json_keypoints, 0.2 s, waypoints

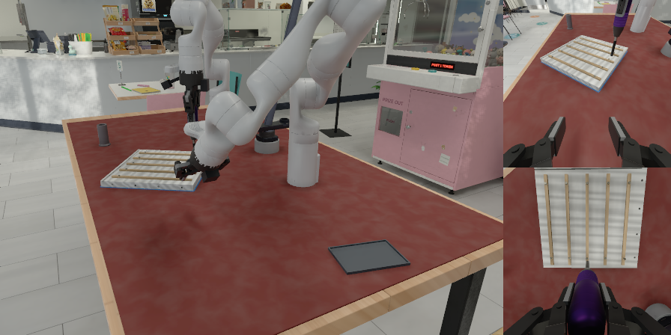R 338 100 199, 2 0 -100, -55 -83 -1, 35. L 434 380 119, 0 -77 -64, -100 0 0, 60. Camera 730 1251 489, -44 -82 -36, -88 47 0
{"right": {"points": [335.9, 99.4, 319.2, 352.9, 122.8, 199.6, 322.5, 77.2, 198.9]}, "left": {"points": [434.0, 471.7, 195.5, 394.0, 379.4, 118.7, 474.4, 379.7, 118.5]}}

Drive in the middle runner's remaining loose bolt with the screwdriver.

{"right": {"points": [340.3, 99.3, 317.2, 347.8, 108.3, 197.4, 336.6, 91.5, 197.1]}, "left": {"points": [434.0, 471.8, 195.6, 394.0, 379.5, 118.7, 474.4, 379.8, 118.6]}}
